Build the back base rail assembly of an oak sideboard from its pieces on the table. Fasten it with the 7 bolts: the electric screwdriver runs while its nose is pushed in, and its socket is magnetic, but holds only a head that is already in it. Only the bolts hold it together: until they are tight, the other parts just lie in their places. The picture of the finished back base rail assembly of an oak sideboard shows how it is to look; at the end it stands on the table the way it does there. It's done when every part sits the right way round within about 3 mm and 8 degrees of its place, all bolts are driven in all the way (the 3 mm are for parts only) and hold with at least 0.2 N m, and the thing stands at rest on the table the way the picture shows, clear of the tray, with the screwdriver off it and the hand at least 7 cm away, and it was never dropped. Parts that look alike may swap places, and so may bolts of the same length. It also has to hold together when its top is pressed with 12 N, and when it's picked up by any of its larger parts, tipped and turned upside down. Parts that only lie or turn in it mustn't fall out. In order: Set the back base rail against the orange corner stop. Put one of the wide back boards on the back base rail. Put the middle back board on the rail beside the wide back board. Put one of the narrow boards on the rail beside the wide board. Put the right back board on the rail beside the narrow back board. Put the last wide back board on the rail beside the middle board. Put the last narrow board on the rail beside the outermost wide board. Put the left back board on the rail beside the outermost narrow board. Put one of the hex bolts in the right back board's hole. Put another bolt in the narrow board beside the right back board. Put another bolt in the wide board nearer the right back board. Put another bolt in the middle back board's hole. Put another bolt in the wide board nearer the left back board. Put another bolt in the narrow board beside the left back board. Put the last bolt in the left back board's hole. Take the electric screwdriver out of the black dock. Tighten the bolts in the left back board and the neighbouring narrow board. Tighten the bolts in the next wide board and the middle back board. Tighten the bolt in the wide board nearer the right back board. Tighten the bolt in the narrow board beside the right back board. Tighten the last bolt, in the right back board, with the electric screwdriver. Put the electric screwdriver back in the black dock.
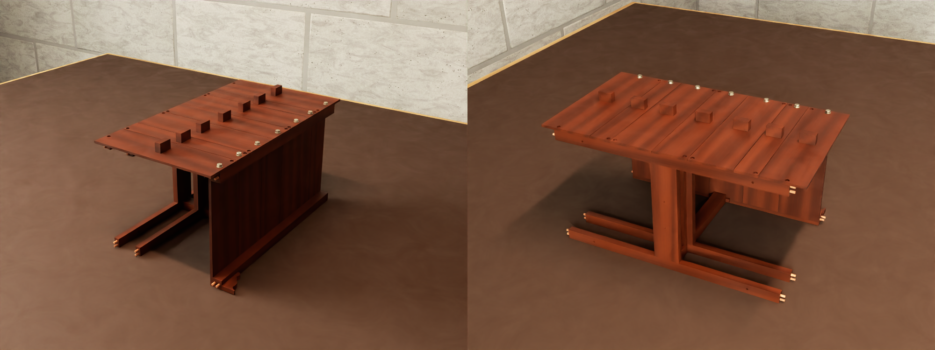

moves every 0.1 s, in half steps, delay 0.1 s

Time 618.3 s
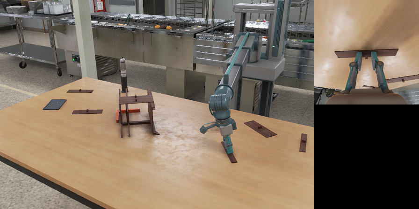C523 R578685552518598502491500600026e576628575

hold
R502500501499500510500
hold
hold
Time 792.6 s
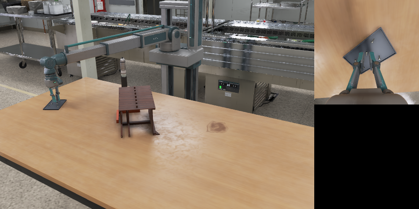C523 R342681690508600495437501422013e356624711

R505524497500506500500
hold
R500510500
hold
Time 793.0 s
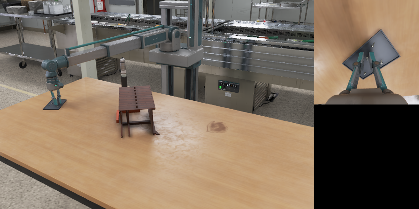C523 R344685690507600495433501425013e357628710

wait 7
R500500500
R500500500500498500493
R500498500500498500493
R500498500500500500487
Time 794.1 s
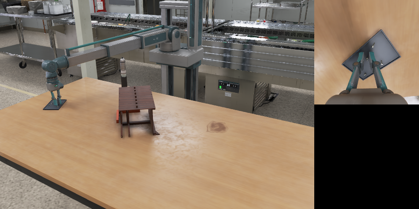C523 R344686690507600495433501425013e357628711

hold
R501500498
hold
hold
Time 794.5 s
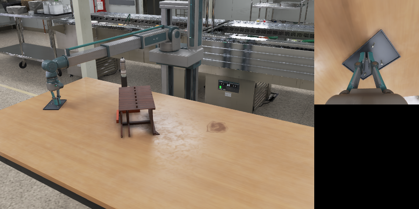C523 R344685690507600495434501425006e357628711

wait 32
R502484499499498502500
R506464495499494502500
R528446483504478507500
R559438466510456514500
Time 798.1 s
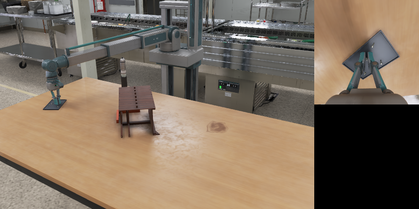C523 R344684689507600494434500425006e358626710

R588438450514434521500
R608440439518420524500
R615444437521414527500
R618444435521412527500
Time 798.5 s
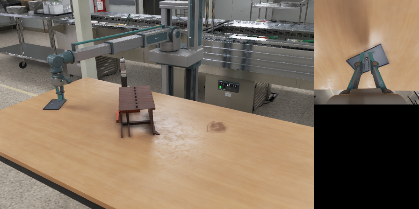C523 R355675683499600501457500410006e372618702

R618444434523410526500
R619442432526410525500
R620446430528410525500
R620448430530412524500
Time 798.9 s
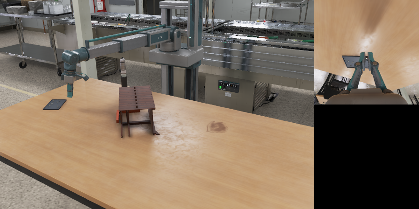C523 R370667675484598508497507400006e396611689

R621446430532412524500
R621446430534414525500
R621446430537414524500
R623448433539414524500
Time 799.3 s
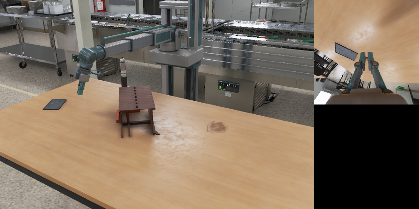C523 R391658663465593512544528415006e422606678

R621448432541416523500
R619446432542416525500
R620444430545418524500
R620442428547418525500
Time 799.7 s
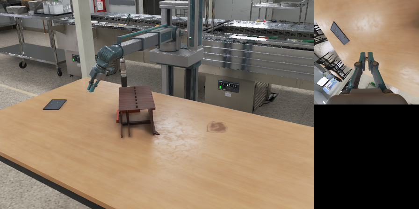C523 R409650652448585511571550450006e447603669

R623442426549420525500
R622442428551422526500
R621444430553424526500
R621448430554424529500
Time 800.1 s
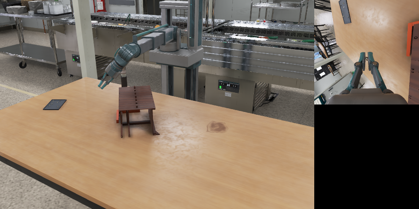C523 R425642642436576507576565490006e470600662

R620450430555426531500
R620454428554428535500
R622460428555430540500
R625466427554432542500
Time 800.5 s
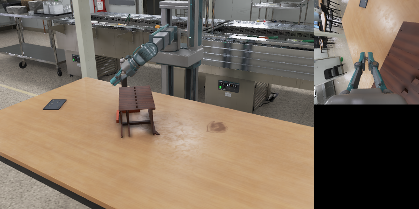C523 R446633630422563497556571543006e493599657

R628478428556434544500
R629486426557436547500
R631500427556440550500
R631514425557442553500
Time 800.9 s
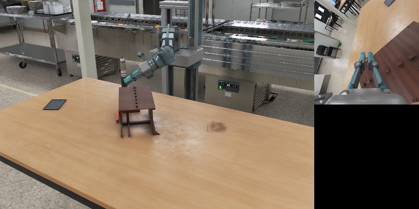C523 R465628619413547484519561577006e515604653

R632528423558446555500
R630536422558448557500
R624544423556452557500
R613554424552456556500
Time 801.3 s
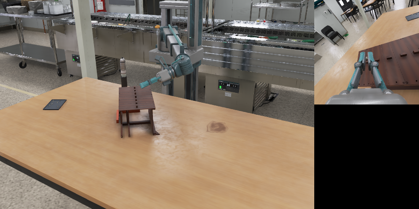C523 R485631608409528469480535592006e534615650

R580560435542466546500
R544562451528478532500
R512552468516488517500
R495540482
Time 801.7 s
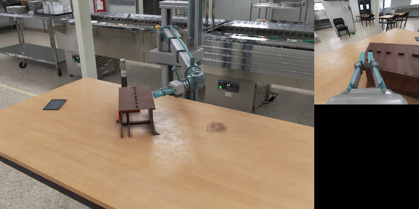C523 R498638598411515458458506591006e546630646

R490526491
hold
hold
R498502499
